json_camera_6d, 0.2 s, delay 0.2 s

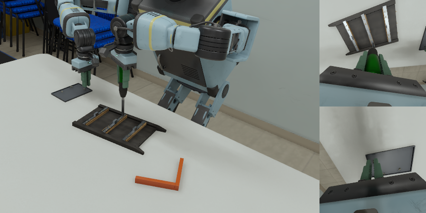R -321 -100 1449, -8 86 50, -60 36 -71, 9. L -134 -88 1205, -7 86 50, -52 -46 72, 31. Base. Camera 1461, 8 -86 -50
{"right": {"position": [-0.321, -0.100, 1.449], "rotation": [0.793, 0.360, -0.492, -0.604, 0.359, -0.711], "gripper": 0.009}, "left": {"position": [-0.134, -0.088, 1.205], "rotation": [-0.849, 0.206, -0.486, -0.522, -0.459, 0.719], "gripper": 0.031}, "base": [0.000, 0.000, 0.000]}

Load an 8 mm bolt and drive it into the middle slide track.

{"right": {"position": [-0.323, -0.089, 1.457], "rotation": [0.794, 0.360, -0.489, -0.602, 0.361, -0.712], "gripper": 0.009}, "left": {"position": [-0.134, -0.083, 1.208], "rotation": [-0.850, 0.207, -0.485, -0.522, -0.461, 0.718], "gripper": 0.000}, "base": [0.000, 0.000, 0.000]}
